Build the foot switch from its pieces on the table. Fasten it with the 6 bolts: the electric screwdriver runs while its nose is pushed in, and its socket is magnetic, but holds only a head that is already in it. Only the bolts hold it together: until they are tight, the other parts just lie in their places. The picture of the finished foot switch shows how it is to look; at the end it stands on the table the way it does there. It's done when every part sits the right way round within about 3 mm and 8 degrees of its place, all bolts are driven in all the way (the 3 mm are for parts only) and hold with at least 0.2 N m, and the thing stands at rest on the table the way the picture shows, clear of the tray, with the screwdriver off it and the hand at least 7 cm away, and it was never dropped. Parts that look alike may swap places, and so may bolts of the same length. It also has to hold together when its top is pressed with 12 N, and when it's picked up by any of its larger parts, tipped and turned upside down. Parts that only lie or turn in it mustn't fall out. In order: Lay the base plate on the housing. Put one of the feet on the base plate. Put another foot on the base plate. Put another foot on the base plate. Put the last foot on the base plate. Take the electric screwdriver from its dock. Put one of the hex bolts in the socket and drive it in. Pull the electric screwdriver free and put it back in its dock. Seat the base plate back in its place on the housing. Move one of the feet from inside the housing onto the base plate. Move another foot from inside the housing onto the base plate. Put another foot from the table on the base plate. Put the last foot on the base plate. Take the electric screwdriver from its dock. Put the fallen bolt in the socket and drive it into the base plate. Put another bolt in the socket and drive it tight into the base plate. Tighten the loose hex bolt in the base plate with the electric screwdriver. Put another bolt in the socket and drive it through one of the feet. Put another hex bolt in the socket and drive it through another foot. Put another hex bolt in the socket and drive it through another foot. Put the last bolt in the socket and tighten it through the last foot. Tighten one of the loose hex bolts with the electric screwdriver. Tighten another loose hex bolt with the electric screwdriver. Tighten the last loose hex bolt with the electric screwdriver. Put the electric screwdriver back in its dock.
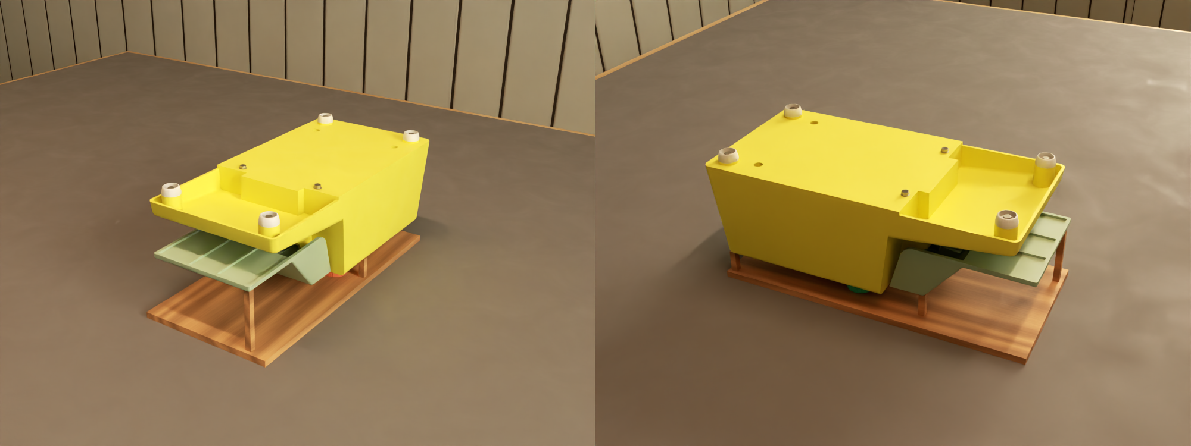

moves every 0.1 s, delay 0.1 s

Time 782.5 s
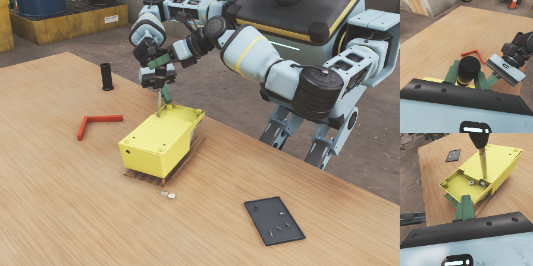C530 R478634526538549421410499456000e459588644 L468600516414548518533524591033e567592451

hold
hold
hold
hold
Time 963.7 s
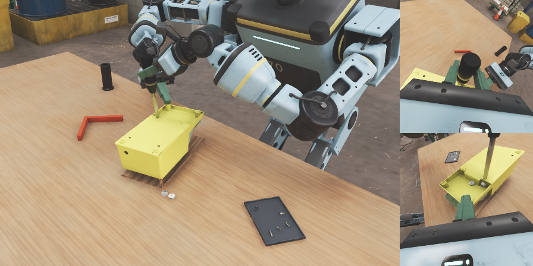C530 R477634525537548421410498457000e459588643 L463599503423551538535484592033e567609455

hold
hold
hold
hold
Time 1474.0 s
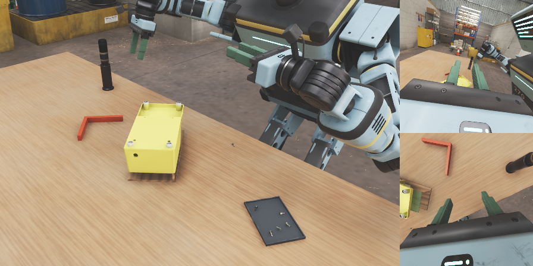C530 R444617586474595485456502590068e475590665 L520567454430491571571500570028e613621438

R474506543501519501500
R471508540501519501500
R469510537501519502500e510507507
R468511534501518503500
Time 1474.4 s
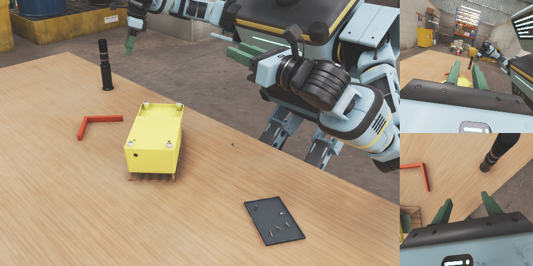C530 R433619605470595494483501599068e484594672 L520567454430491571571500570028e613621438

R470511528501516503500
R474510522500513502500
R481509514500509502500
R488506507500506501500
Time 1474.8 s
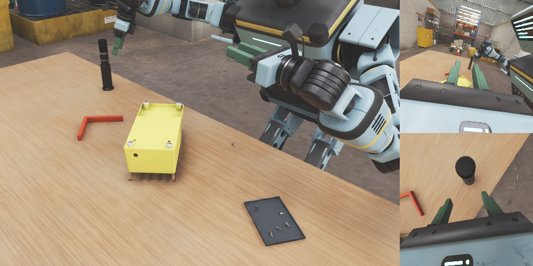C530 R421624617467594502507500600068e485595673 L520567454430491571571500570028e613621438

R494502502500503501500
hold
R500500500
hold
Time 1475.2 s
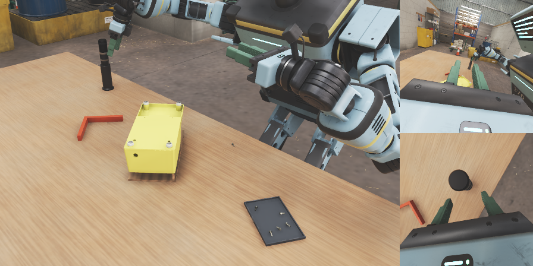C530 R417625619465594504513500599068e485594673 L520567453430491571571500570028e613621438

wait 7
R499501500
R497502500
R493503500
R487505501
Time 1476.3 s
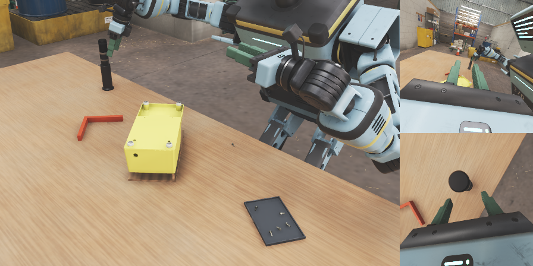C530 R416626620466594504513500599068e485594673 L520567454430491571571500570028e613621438

R484506501
R484506502
R485506502
R487505502
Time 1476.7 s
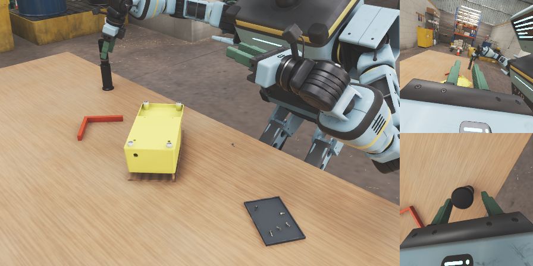C530 R410628620466594504513500599068e482593671 L520567454430491571571500570028e613621438

R489504501
R493503500
R496502500
R498500500
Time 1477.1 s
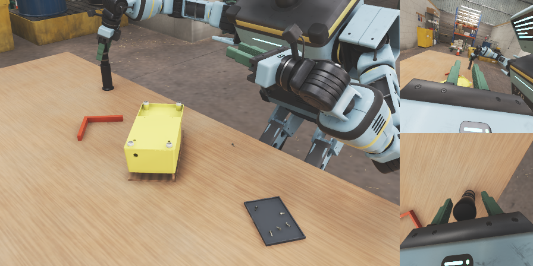C530 R406630621466594504513500599068e480592669 L520567454430491571571500570028e613621438

hold
hold
R500500500500500500460
R500500500500500500460
R500500500500500500460
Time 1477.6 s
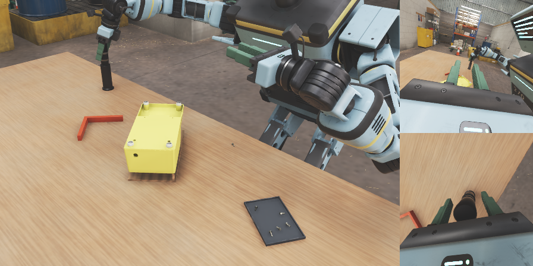C530 R405630621466594504513500599060e480592669 L520567454430491571571500570028e613621438

R500500500500500500460
R500500500500500500462
hold
hold
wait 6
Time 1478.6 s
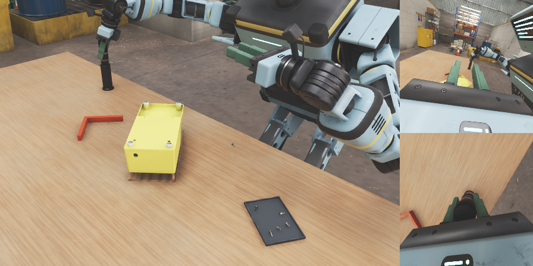C530 R405630621466594505513500599032e480592669 L520567454430491571571500570028e613621438

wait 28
L500501501500500499500
L500504503501500496500
L500509506501500492500
L500516511502500486500
L501521517503500481500
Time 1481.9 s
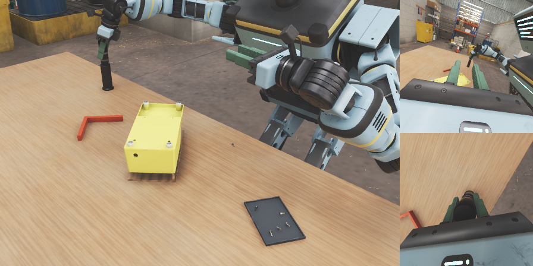C530 R405630621466594505513500599032e480592669 L520570456430497571571492570028e615620438

L501527521504499476500
L501530524505497472500
L502532525505496470500
L502532525505494470500
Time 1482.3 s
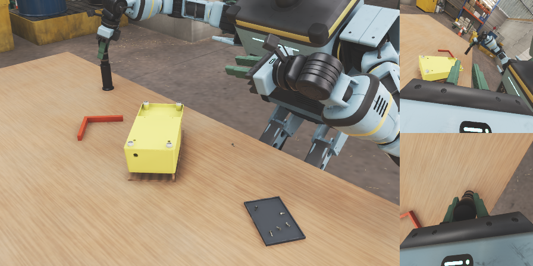C530 R406630621466594505513500599032e480592669 L520582465431519569560463570028e621616436

L502532524504493471500
L503532524504491471500
L504532523504490472500
L504532523503488472495
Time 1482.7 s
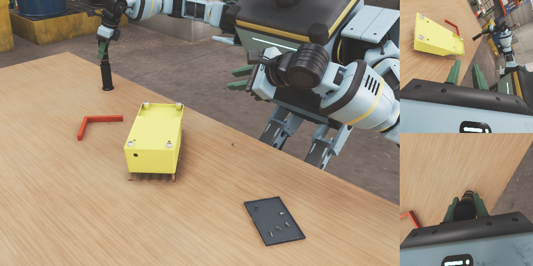C530 R405630621466594505513500599032e480592669 L522596476436544563529438573028e624609434

L503531523502487473500
L503531524502485473500
L504531524501484474495
L503531524500483475500
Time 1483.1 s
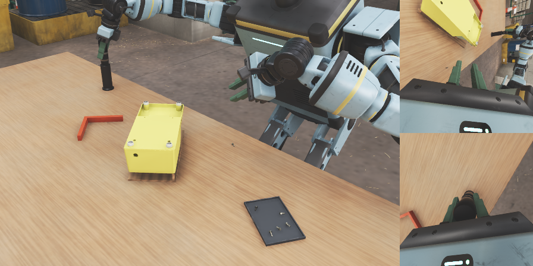C530 R406630621466594505513500599032e480592669 L523610486447566553487432572018e620603432

L503531523500482476495
L504531522499480477500
L504531521497479477496
L504531521497479478500
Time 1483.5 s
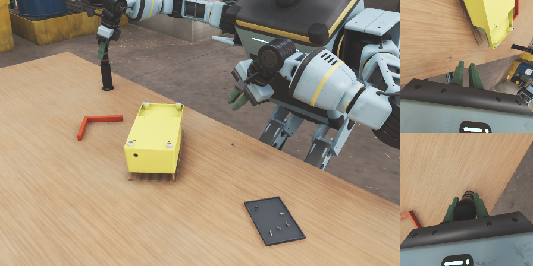C530 R405630621466594505513500599032e480592669 L525623496461584539446445564008e609600433

L504531520496478480500e462493509
L504531519494477481500
L504531518493476482500
L504531517493476483500
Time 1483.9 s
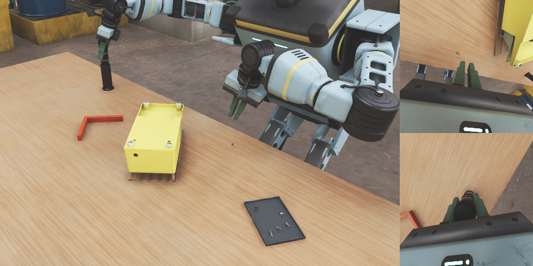C530 R405630621466594505513500599032e480592669 L527637505478595521415471543008e593597436

L504532516492477484500
L503531515492478487500
L502527511493482490500
L502522507494487493500
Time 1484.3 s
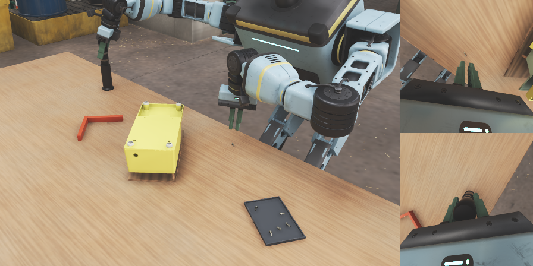C530 R405630621466594505513500599032e480592669 L528650511495600505401494514008e577600445

L502515504497493496500
L501509503499497498500
hold
L500501500
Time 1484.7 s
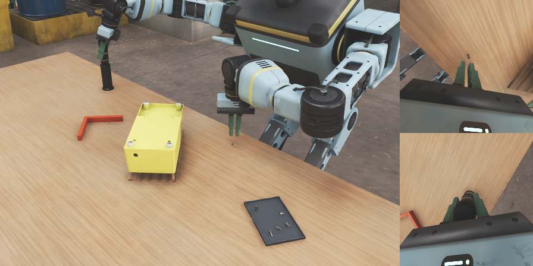C530 R405630621466594505513500599032e480592669 L529656513501600500400501504008e572603449

hold
hold
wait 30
L500500499500503500500
L500500499500507500500
